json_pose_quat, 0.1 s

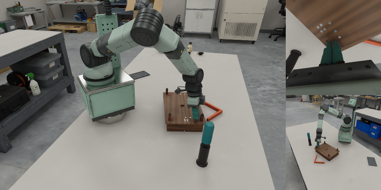R 349 343 92, 15 11 -98, -60 80 0, 6. Camera 920 -245 697, -76 39 -52, 46 89 -2
{"arm": {"position": [0.349, 0.343, 0.092], "rotation": [0.089, -0.312, 0.945, 0.030], "gripper": 0.006}}

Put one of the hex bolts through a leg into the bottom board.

{"arm": {"position": [0.349, 0.344, 0.090], "gripper": 0.000}}
